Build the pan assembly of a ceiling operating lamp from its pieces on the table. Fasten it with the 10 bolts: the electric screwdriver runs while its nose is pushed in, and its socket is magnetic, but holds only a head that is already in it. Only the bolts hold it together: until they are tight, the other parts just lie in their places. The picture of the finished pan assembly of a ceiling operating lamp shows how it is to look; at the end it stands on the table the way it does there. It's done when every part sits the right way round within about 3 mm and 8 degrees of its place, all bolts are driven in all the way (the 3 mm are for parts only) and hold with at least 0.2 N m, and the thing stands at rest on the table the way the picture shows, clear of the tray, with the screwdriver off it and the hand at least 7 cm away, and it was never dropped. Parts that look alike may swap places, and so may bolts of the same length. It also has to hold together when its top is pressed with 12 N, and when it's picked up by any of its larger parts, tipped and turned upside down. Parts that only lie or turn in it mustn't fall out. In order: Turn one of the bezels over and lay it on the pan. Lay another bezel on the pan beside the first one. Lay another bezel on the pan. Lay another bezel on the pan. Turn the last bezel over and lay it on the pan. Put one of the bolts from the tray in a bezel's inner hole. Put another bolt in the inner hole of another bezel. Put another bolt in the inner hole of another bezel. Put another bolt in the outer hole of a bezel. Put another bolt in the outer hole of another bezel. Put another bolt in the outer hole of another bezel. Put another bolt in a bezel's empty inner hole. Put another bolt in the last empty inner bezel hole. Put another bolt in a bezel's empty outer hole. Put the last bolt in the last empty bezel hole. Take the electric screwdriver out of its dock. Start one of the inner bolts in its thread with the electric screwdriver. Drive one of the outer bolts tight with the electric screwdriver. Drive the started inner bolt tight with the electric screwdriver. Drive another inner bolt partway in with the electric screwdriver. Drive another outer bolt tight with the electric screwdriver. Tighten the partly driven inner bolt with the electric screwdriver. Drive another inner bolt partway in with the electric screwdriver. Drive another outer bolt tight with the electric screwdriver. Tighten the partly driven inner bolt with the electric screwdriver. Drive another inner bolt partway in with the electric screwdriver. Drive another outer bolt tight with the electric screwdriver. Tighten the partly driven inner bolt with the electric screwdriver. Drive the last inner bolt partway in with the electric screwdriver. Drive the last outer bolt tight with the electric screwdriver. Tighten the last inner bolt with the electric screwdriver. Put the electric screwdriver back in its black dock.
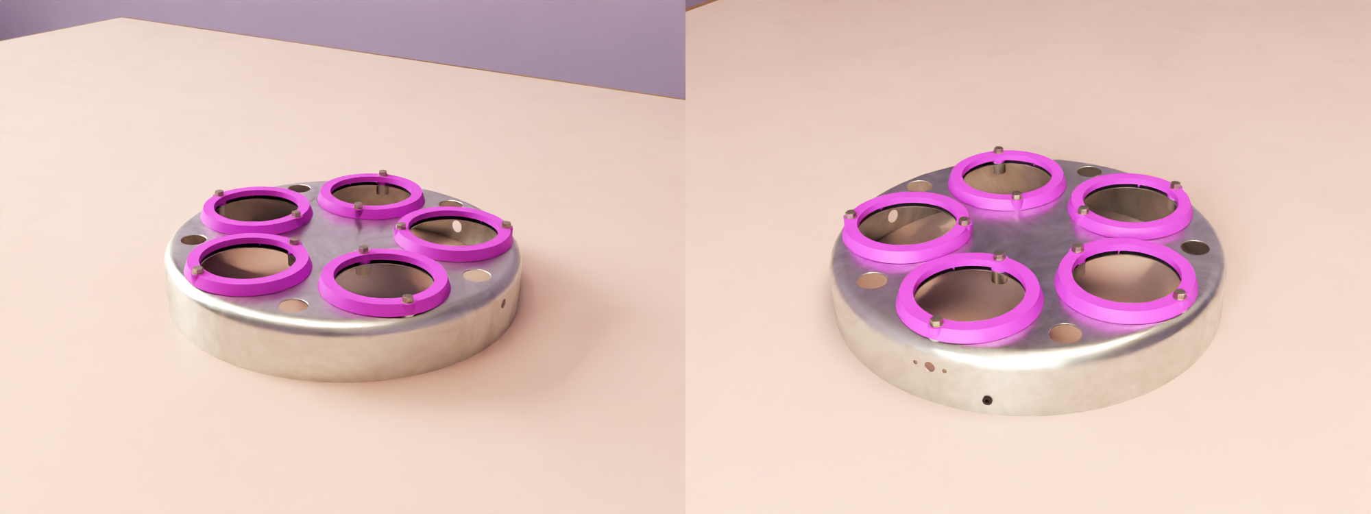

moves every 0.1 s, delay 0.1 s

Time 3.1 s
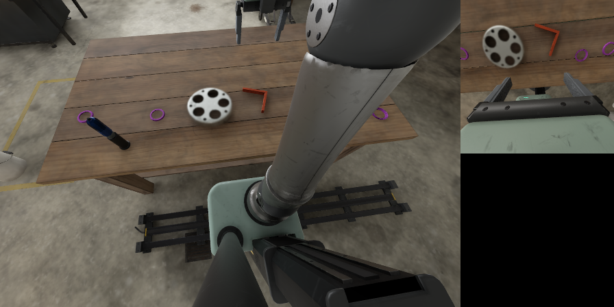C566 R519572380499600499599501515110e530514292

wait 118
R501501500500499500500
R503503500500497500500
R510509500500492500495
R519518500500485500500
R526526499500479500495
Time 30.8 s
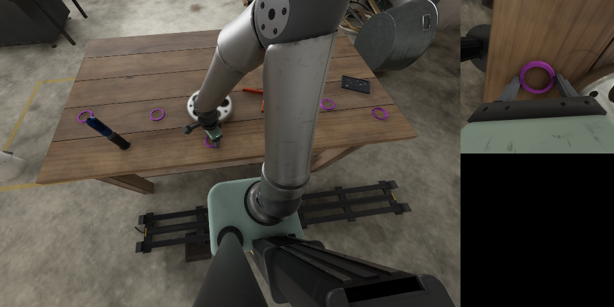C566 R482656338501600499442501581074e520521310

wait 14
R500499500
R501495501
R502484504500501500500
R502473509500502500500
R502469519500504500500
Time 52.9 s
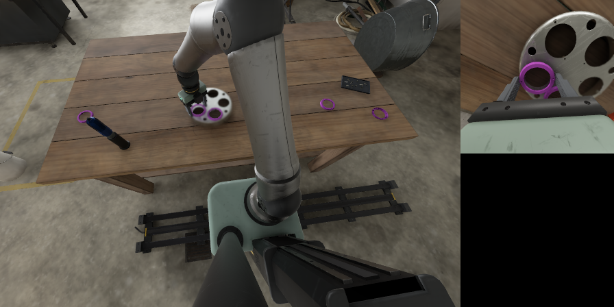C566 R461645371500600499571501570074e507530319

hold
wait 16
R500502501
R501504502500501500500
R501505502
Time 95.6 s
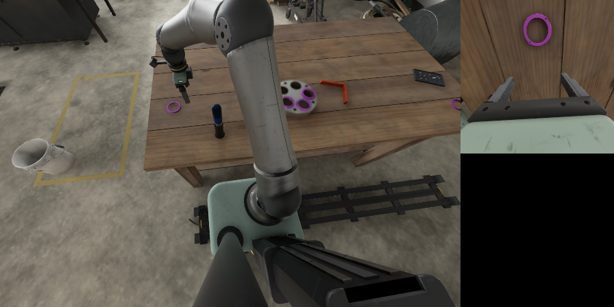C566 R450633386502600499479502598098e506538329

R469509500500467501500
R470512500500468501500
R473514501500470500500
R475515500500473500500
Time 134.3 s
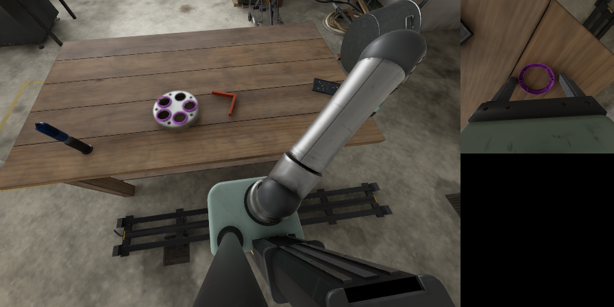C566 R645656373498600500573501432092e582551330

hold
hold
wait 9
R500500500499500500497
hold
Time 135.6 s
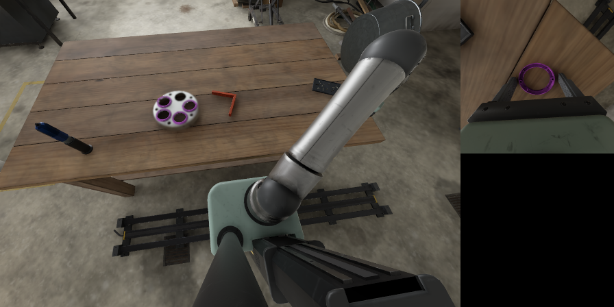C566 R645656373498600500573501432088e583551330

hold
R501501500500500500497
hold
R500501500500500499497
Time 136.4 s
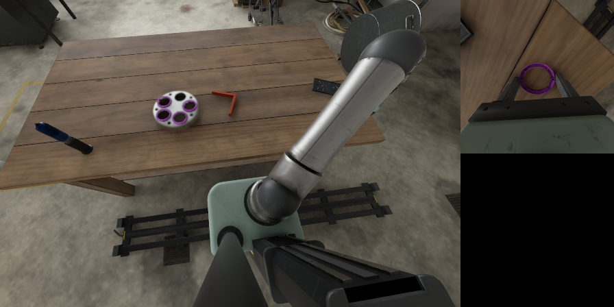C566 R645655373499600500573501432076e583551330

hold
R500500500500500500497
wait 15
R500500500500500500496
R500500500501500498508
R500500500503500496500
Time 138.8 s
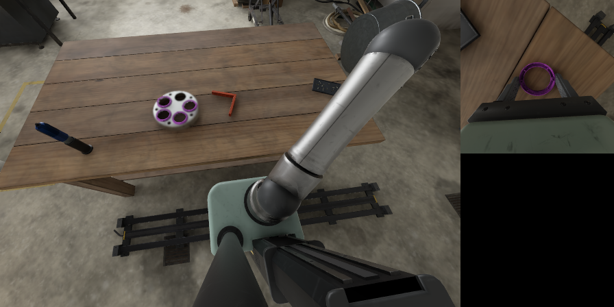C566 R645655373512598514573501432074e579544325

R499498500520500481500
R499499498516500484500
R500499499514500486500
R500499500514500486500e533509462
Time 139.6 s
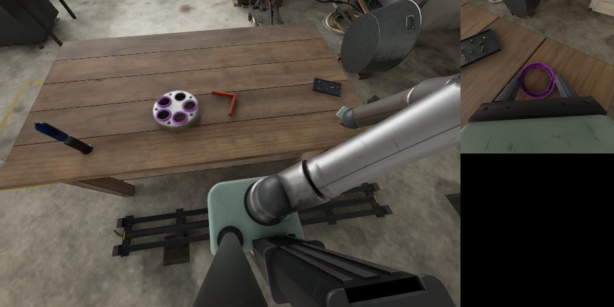C566 R645653373553564555573498432074e596539294

R487475498490496509500
R476471498485493513500
R465471497483490515500
R459470496481489515500
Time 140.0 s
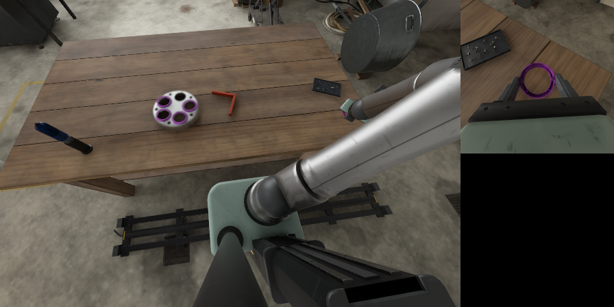C566 R639643372542575550578499437074e583529295

R458469495480488515500e449482514
R456473494478487514500
R455482490476487513500
R452490490474486512500
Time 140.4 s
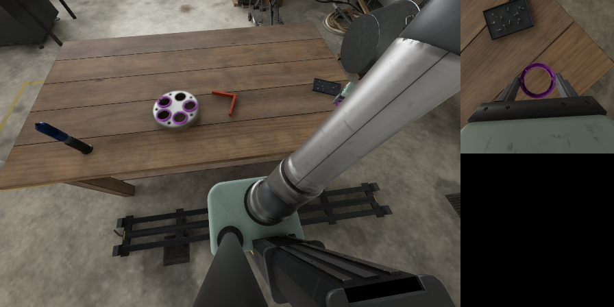C566 R620631369517594531588500452074e561521300

R451495490473485512500
R450499490471485511500
R449501489471485509500
R448502489471485507500
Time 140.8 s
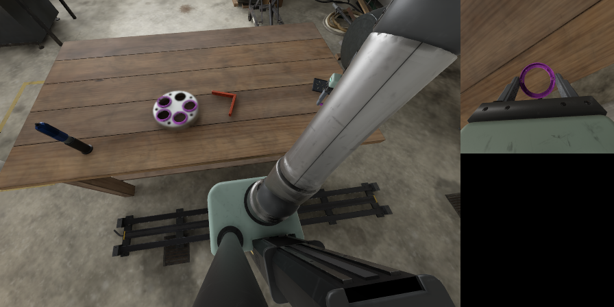C566 R599627364497600493596501473074e556522306

R448501490470485505500
R448503492470485503500
R450505492471485502500
R452509493473486500500
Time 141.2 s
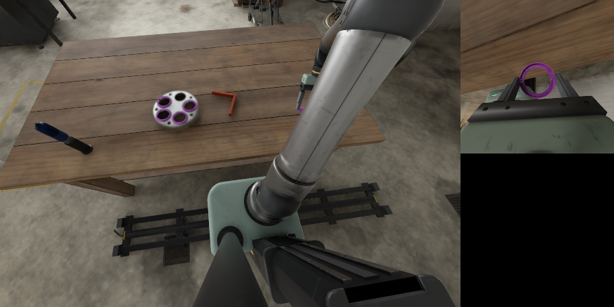C566 R573627359498584446600501498074e550529323

R454513494475486499500
R454517494476486498500
R455520493477487497500
R462522497480490496500
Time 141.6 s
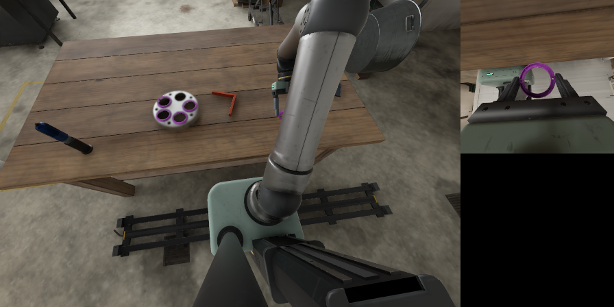C566 R556632356511562422599502516074e543538335

R472525504484493496500
R482523512490496498500e491535527
R490517518
R495511520502500501500
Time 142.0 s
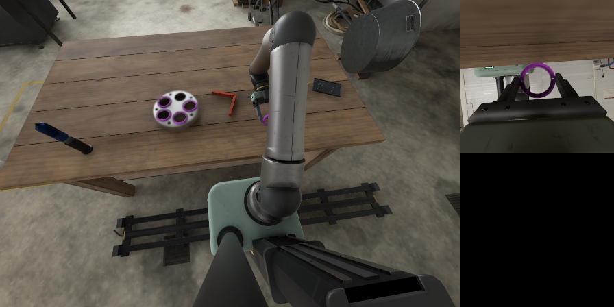C566 R542643359524540411596502527074e535556350

R495508520506500502500
R496507517511500503500
R497507514516500504500
R498508512520500505508
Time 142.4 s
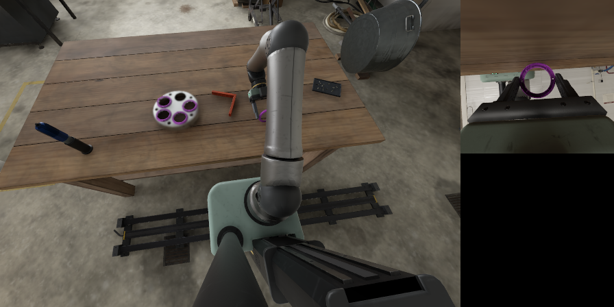C566 R540647367523551417596502528074e535555350

R499508511523500506500
R499508510524500507500
R498506509525500507500
R498506508525500507500
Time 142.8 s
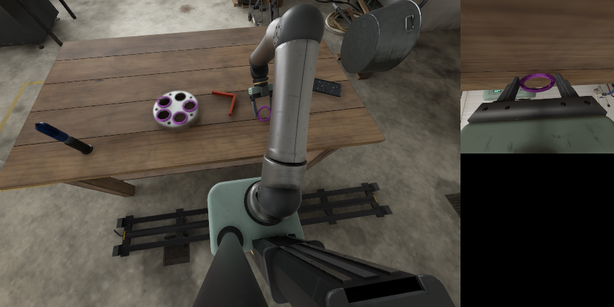C566 R539650371518574435596502528074e537546343

R497506506524500507500
R498506505524500507500
R498505505524500507500
R499505504522500506500
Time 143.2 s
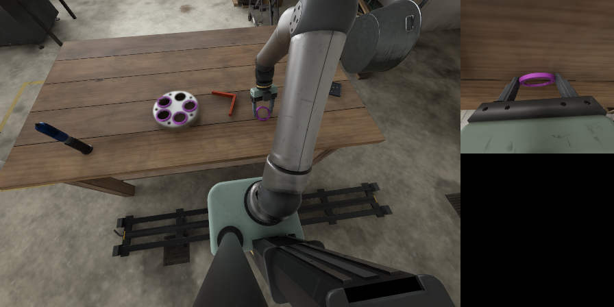C566 R538653374509594467596501529074e540534331

R499506503520500506500
R500504502515500504500
R501502501509500502500
hold
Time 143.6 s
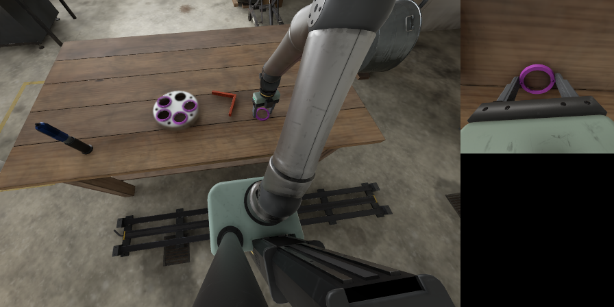C566 R538655375501600496596501529074e542527321

hold
R500501500500500500500
hold
hold
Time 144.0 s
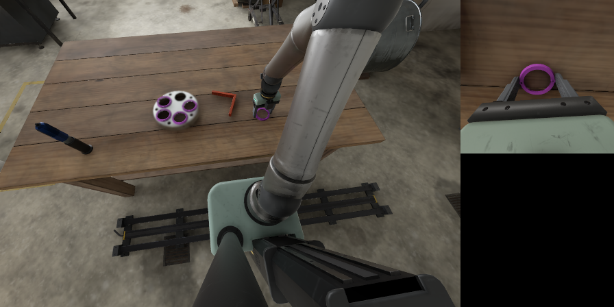C566 R538656375500600499596501530074e543527320

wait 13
R500499500
R500497500
R497491500500502500500
R492483501500505500500
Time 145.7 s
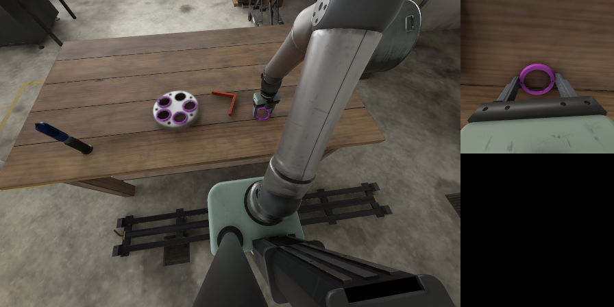C566 R538654375500600499596501528074e542526319

R484477503500509500500
R476475506500514500500
R467477508500519500500
R459483509500522500500
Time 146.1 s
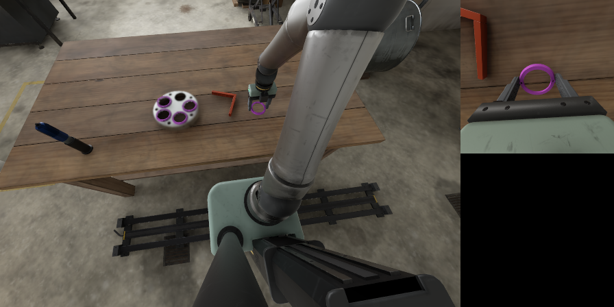C566 R527643378500600499600500508074e536522314

R454490509500525500500
R453496508500526501500
R452498507500526501500
R451497509500527500500
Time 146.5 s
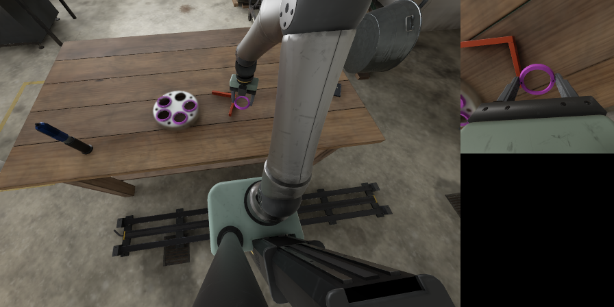C566 R509641382499600499597501474074e529523315

R450496511500527500500
R450498512500526500500
R452499511500526500500
R452501511500527501500
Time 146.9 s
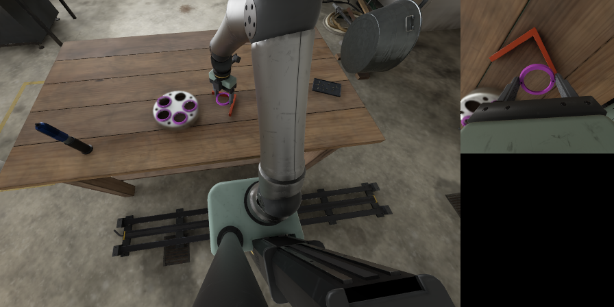C566 R487639388499600499578500438074e518527319

R453501510501527501500
R452500509501527500500e475514508
R452499509500527500500
R454501509500526500500
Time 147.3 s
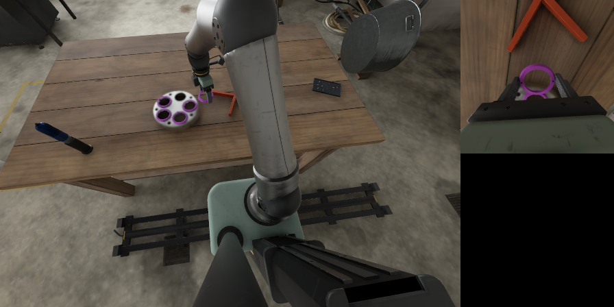C566 R466639393499600500546501411074e506533322

R453502508501526500500
R452503509501527500500
R455505509500525501500
R461507508500522501500
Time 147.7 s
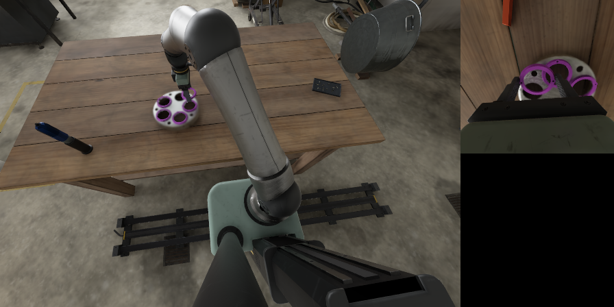C566 R447640397499600501508501400074e492542325

R472508506500516500500
R484511504501509500500
R492510502501504501500
R497507501
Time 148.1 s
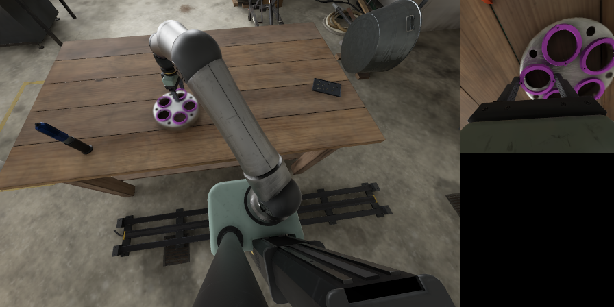C566 R436644400499600501487501401074e484550328

R499503501
R500501501
hold
hold
hold
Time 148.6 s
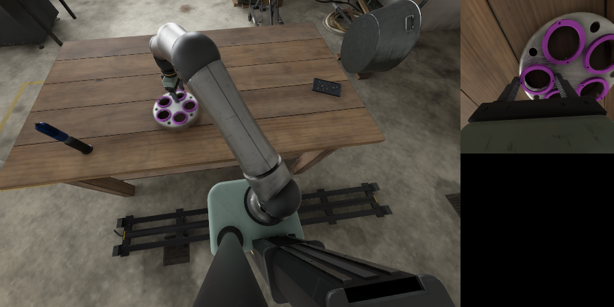C566 R436646400499600502487501401074e483551328

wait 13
R500501499
R501502499
R501502499
R501502500
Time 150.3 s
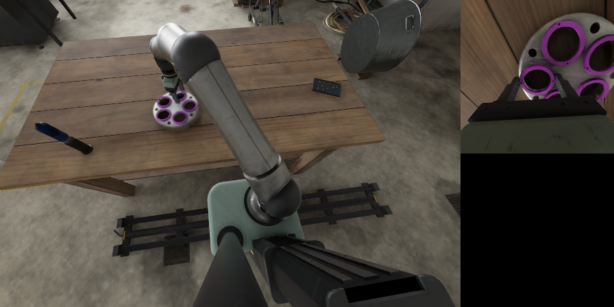C566 R436646400499600502487501401074e483551328

R501502500
hold
hold
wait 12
R500500500500500499514
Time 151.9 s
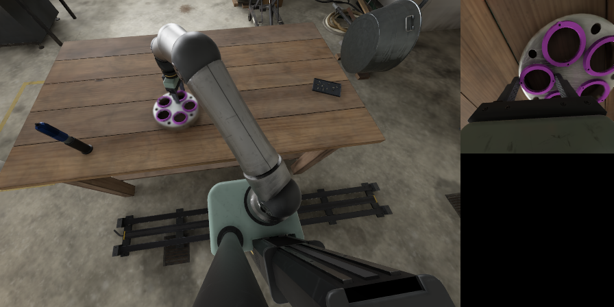C566 R437647400499600502487501401074e483551328

R500500500500500499512
R499500500500500500500
hold
hold
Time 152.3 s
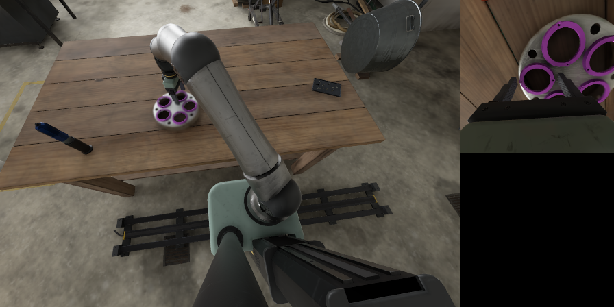C566 R436647400499600501487501401086e483552328

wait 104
R501499500
R501497499500500500503
R502490499
R504483500500501500486
R513481502500502500500
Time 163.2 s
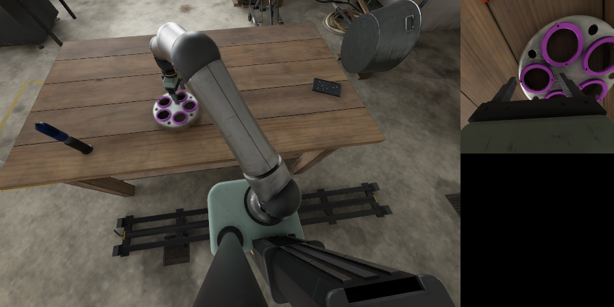C566 R437645400499600502487501401089e483550327

R525482503500503500484
R537487503500505500500
R544493503500507500483
R549495505499508500500
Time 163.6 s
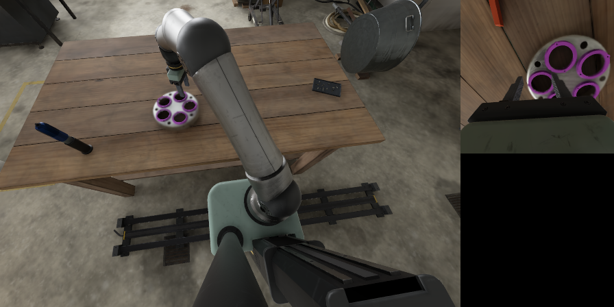C566 R450637401499600502480502402045e491542325

R551494506499508500483
R551494506500508500500
R550494506500508500489
R551494506500507500500
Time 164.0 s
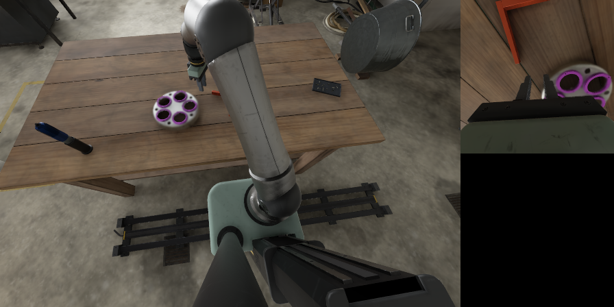C566 R470635403499600502470501405025e499537324

R552494506500507499500
R552495505500508499500
R551497504500508500500
R551498504500508500500
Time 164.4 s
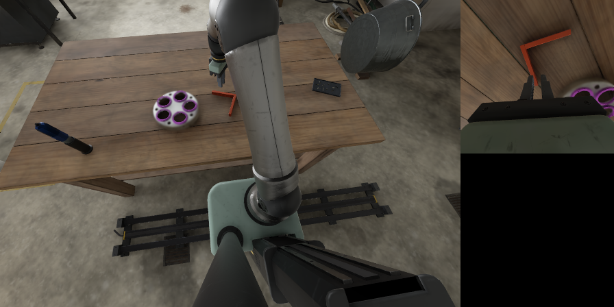C566 R493632406500600502459502409014e508533324

R552499505500508500503
R551500505500508500500
R550500505500508500497
R549499504500507500500
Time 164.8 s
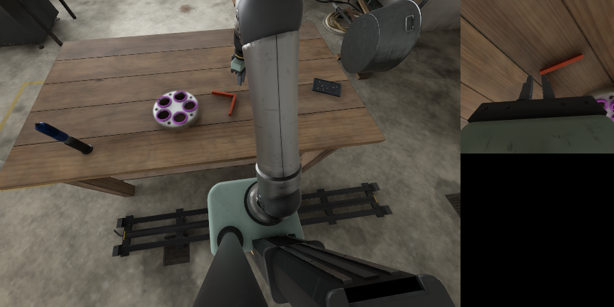C566 R519632408499600502447501415016e518531325

R551499503499507500500
R552500504500508499500
R551501505500508499500
R550499505500508500500
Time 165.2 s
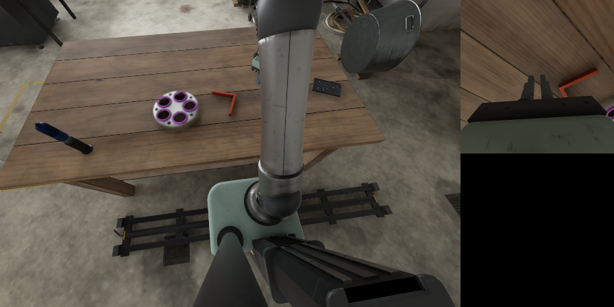C566 R539632409500600502438501421012e523532327

R550498506500508500500
R551498506500508500500e523507510
R551499505500508500500
R552500504500507500500
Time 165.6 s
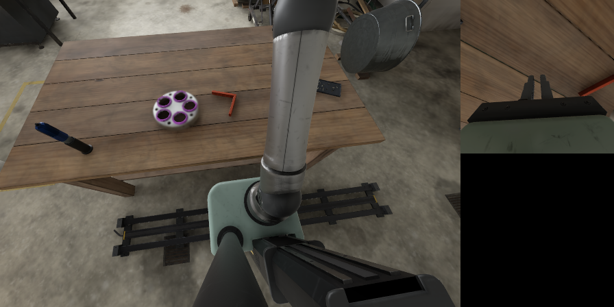C566 R561631412500600501429501429012e532535332

R552499505500507500500
R552499504500508500500
R552498503500508499500
R551498503501508499500
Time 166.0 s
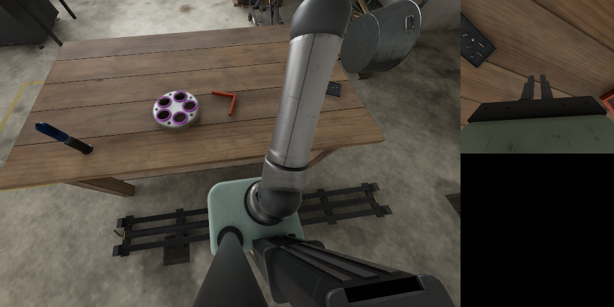C566 R588631414500600501420501439012e545542338

R551499503501508500500
R552499504500508500500
R553500505500507500500
R551500505500507500500
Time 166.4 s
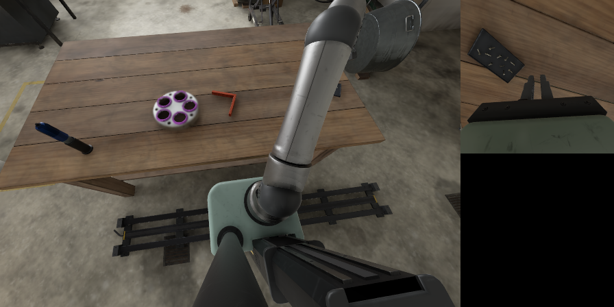C566 R608630415500600501414501448012e555548342

R550499505500508500500
R545499505500507500500
R540500504501506499500
R527499503501504499500
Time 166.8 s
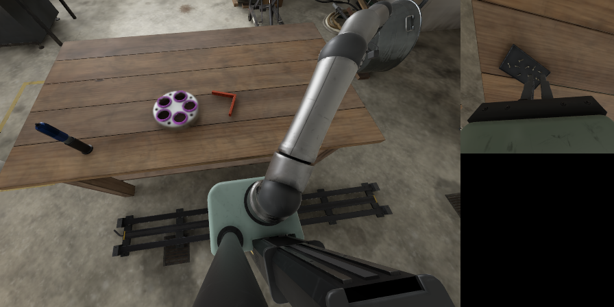C566 R632630417500600501409501459012e574566346

R514499501500502500500
R505500500500501500500
R502500500
hold
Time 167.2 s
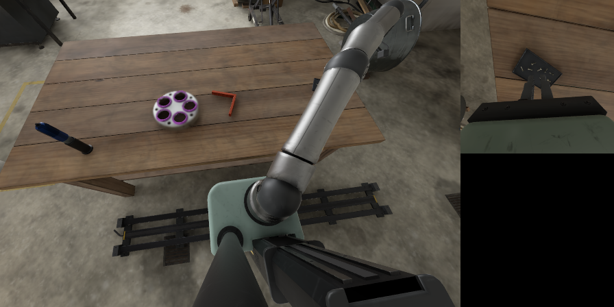C566 R638629417501600501407501462012e578570346

hold
hold
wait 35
R500501501501501501500
R500501502503503501500
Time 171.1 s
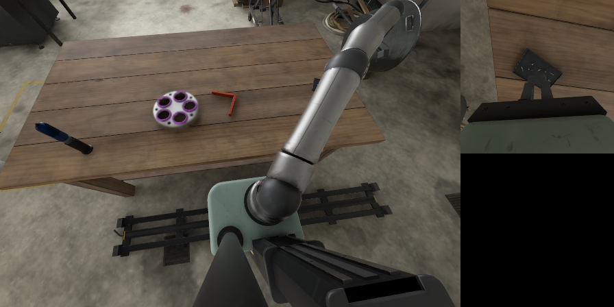C566 R638629417501600501407501462012e578570346

R500503503508508502500
R500505506514514504500
R500508508519519504500
R501509509522523503500
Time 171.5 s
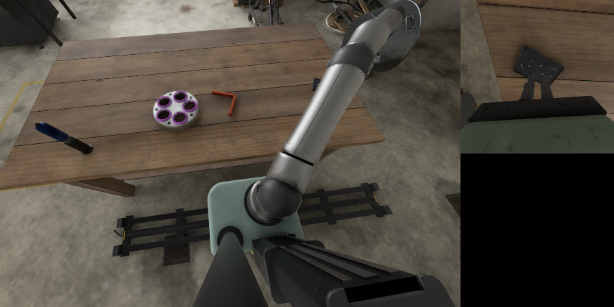C566 R638631419498598517403502478012e575561342

R500509510524524501500
R501510510525524499500
R500510509525525497500
R500510508525525495500
